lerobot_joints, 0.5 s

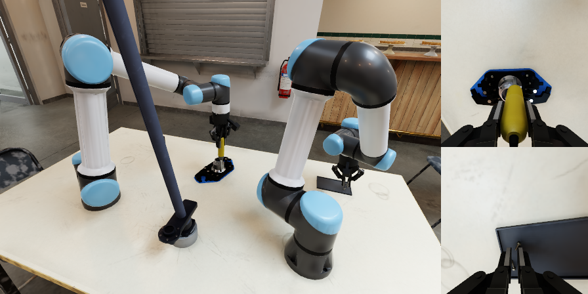R joints -33 10 132 147 98 -22, 484 -570 44, 0 -16 -99, 20 97 -16, 8. L joints 37 8 105 114 90 106, 399 -1 186, 1 -1 -100, -94 35 -1, 29. Camera -506 -309 682, 83 28 -48, 33 -94 1
{"right_j1.pos": -32.6, "right_j2.pos": 10.4, "right_j3.pos": 131.7, "right_j4.pos": 147.5, "right_j5.pos": 97.9, "right_j6.pos": -21.7, "right_grip.pos": 9, "left_j1.pos": 36.6, "left_j2.pos": 8.4, "left_j3.pos": 105.3, "left_j4.pos": 114.2, "left_j5.pos": 89.7, "left_j6.pos": 106.4, "left_grip.pos": 34}

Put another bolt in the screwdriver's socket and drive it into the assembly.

{"right_j1.pos": -36.7, "right_j2.pos": 10.7, "right_j3.pos": 129.2, "right_j4.pos": 140.0, "right_j5.pos": 89.8, "right_j6.pos": -18.0, "right_grip.pos": 11, "left_j1.pos": 36.6, "left_j2.pos": 8.5, "left_j3.pos": 106.1, "left_j4.pos": 115.3, "left_j5.pos": 89.6, "left_j6.pos": 106.3, "left_grip.pos": 23}
